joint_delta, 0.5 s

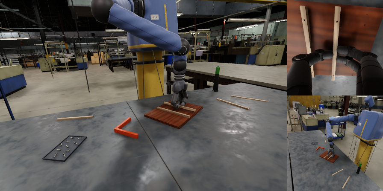R joints 76 30 -112 101 -62 -16 39, 648 -116 24, -2 2 -100, -49 87 2, 7, tips 0 -16 158, 15 13 160, -15 13 160. Torso joints 865. Base. Camera 1336 -558 374, -91 28 -31, 31 95 -6

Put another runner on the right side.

R493496499491505497495493t500502499i500497499m500497499 B500500500
